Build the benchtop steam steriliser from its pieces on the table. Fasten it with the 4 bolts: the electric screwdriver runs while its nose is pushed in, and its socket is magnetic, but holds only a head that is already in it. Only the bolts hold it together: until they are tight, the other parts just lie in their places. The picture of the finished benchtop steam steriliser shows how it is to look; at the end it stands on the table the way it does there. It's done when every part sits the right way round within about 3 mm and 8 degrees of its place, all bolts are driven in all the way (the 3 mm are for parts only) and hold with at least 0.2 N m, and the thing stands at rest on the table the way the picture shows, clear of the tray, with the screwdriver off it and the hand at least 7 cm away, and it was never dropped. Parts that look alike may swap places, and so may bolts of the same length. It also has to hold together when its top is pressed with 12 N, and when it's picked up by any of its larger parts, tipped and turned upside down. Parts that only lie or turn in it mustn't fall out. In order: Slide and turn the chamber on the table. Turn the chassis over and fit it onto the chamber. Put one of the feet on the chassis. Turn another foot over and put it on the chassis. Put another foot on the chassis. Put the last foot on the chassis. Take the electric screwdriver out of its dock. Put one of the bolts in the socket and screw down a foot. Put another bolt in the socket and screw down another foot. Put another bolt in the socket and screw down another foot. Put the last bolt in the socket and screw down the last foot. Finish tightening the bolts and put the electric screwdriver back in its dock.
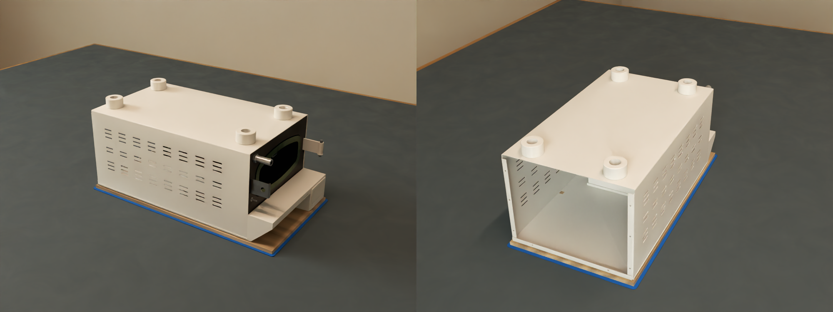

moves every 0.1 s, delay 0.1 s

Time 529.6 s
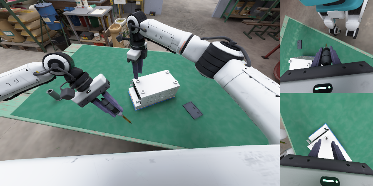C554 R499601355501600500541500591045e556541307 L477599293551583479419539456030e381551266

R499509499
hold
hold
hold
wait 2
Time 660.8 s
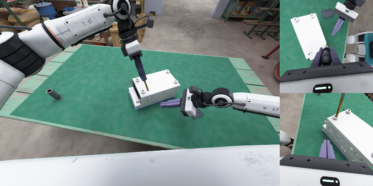C554 R531619315432568527537500593002e634543259 L509585331537591482519474405030e424534298

R494498499 L510518475492489490500
L509516479494491492500
L506512484495493494500
L503507490497496497500
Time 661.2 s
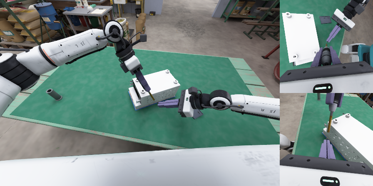C554 R530619315430566527537501593002e634543259 L512592322550584480528462412030e415543295

L501502496
hold
hold
hold
hold
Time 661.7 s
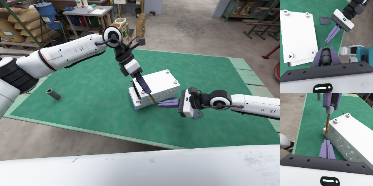C554 R530619315431567527537501593002e634543259 L513592321551584480529461412030e415544295

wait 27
L502500500
L506501500
L508502500
L508502500
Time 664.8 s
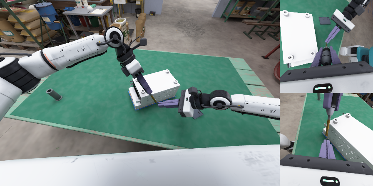C554 R530619315431567527537501593002e634543259 L515593321551584480529461412030e417544295

L506501500
hold
hold
hold
hold
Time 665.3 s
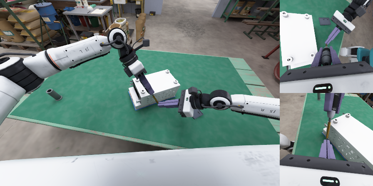C554 R530619315431567527537501593002e634543259 L516593321551584480529461412030e418545296

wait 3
L500500500
L501502500
L502503500
L503504500
L503504499
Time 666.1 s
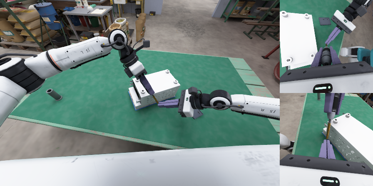C554 R530619315431567527537501593002e634543259 L517595321551584479529461412030e418545296

L503505499
L503506499
L504506499
hold
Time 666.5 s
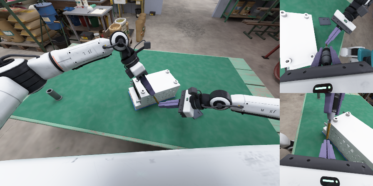C554 R531620315432568527538501593001e634543259 L518596321551583479528461413030e419546296

hold
L501502499
hold
hold
hold
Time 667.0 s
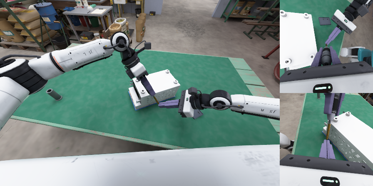C554 R531620315432568527537501593000e634543259 L518596320551584479529461412030e419546296

hold
hold
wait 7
L502503498
hold
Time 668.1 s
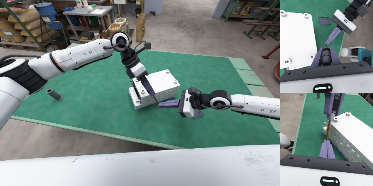C554 R531620315432568527537501593000e634543259 L518596320551584479529461412030e419546296

hold
L501503498
hold
L501504499
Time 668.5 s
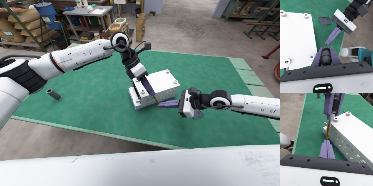C554 R531620314432568527537501593000e634543259 L518596320551584480529461412030e419546296

hold
L501504500
L501503500
L502502500
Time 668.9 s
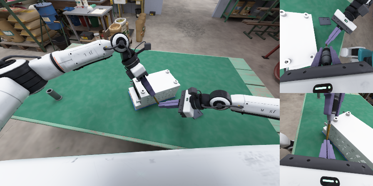C554 R531620315432568527537501593000e634543259 L518597320551584479529461413030e419546296

L503501499
hold
R500500500500500500500 L500499500500500500500
hold
